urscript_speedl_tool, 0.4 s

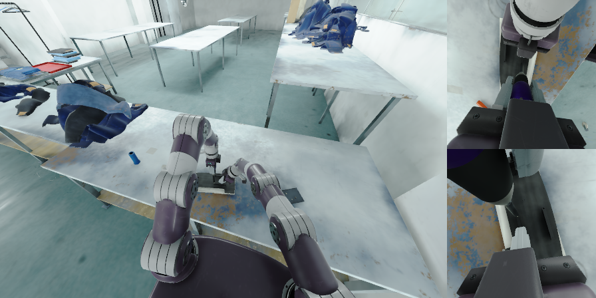R -12 826 522, -52 85 9, 18 0 98, 0. L -60 700 526, 1 100 0, -14 0 -99, 37. Base. Camera 883, 0 71 70, 100 0 0

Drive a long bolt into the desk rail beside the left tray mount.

speedl(in_tool([0.000, 0.000, 0.000, 0.00, 0.00, 0.00]), a=5) # right
rq_move(255) # right
speedl(in_tool([0.001, 0.001, 0.004, 0.00, 0.00, 0.00]), a=5) # left
rq_move(255) # left
set_base([0.000, 0.000, 0.000])
